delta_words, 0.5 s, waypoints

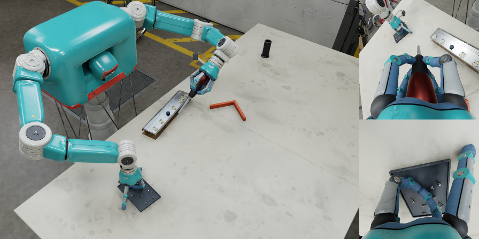R -177 1092 734, 1 100 0, 97 0 -25, 0, tips 0 -6 108, 91 0 113, 0 6 108, -93 0 111. L 68 868 1060, -60 64 -49, -71 -15 68, 22, tips 0 18 120, 18 0 120, 0 -17 119, -18 0 120. Base. Camera 1091, 0 70 71, 100 0 0

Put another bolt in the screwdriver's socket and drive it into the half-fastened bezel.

R left 1 up 6 away 3 tipleft 1t500506497i494500504m500490493r506500504 L right 1 near 1 tipaway 0 close 15t500481488i474505482m501523485r526505483 B500500500
